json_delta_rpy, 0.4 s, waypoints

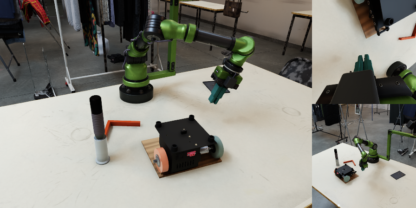R 386 154 128, -18 -32 -93, -31 -88 36, 6. Camera 999 -427 557, -77 42 -49, 47 88 2

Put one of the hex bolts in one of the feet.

{"arm": {"position": {"x": 40.0, "y": -76.3, "z": 6.2}, "rotation": {"roll": 15.0, "pitch": 6.7, "yaw": 1.0}, "grip": 0.00}}
